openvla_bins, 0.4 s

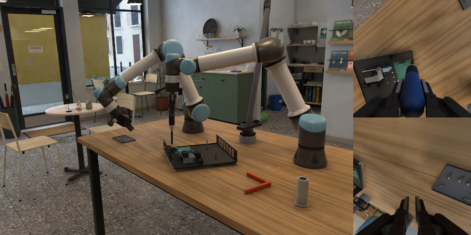R -285 59 1863, 61 75 28, -64 25 73, 12. L -23 -42 1664, -1 97 22, -3 -22 97, 32. Camera 567, -3 -97 -22

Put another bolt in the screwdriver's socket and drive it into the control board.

108 132 158 91 46 100 36 128 132 129 127 128 127 0
